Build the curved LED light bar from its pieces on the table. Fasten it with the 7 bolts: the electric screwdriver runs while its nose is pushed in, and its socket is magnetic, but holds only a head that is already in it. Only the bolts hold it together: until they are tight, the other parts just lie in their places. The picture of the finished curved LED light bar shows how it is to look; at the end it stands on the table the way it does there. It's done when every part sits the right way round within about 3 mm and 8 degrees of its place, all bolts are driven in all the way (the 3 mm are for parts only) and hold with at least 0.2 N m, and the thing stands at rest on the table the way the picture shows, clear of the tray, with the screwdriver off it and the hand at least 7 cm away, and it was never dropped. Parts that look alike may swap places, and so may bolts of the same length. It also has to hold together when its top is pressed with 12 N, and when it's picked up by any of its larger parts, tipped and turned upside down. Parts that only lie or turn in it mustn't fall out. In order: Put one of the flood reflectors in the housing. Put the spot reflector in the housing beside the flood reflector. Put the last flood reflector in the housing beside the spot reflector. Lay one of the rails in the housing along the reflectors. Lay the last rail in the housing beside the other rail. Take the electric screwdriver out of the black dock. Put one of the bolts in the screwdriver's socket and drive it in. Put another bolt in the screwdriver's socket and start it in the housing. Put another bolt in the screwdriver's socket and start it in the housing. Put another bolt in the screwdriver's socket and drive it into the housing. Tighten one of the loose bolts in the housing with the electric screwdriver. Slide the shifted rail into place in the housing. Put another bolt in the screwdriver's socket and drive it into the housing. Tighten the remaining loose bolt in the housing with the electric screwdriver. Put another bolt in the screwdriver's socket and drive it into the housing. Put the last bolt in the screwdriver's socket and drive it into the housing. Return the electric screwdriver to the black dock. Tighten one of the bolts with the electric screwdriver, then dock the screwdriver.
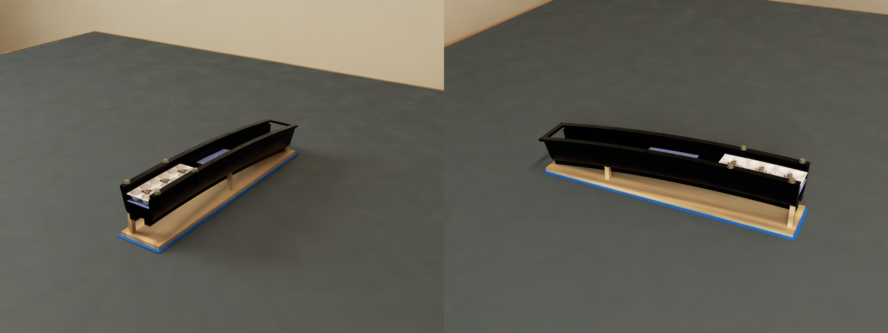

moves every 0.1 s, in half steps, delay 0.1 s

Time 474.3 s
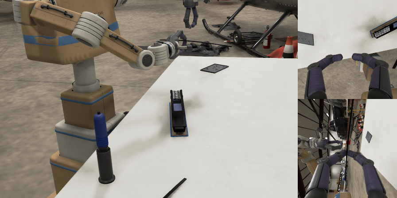C521 R531564590549500587502600499000t500491645i500506645e449534515 L544558630500600500451500413021t500519630i500481630e516475677

hold
hold
hold
hold
hold
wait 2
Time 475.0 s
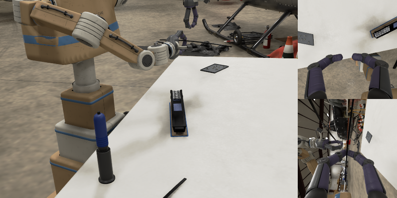C521 R531564590549499587502600500000t500491645i500506645e449534515 L544558630500600500451500413021t500519630i500481630e516475677

L496496494
L498496481
L499494458
L500492432
L500492412
L501494402
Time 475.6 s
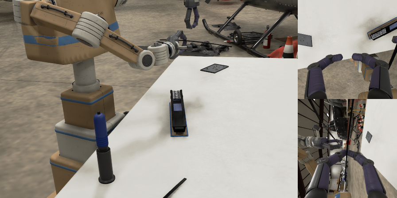C521 R531564590549499587502600500000t500491645i500506645e449534515 L544557620500600501451500413021t500519630i500481630e516475664

L503494396498502499500
L501496395
L497500400
L495506405
L492508422499500497500
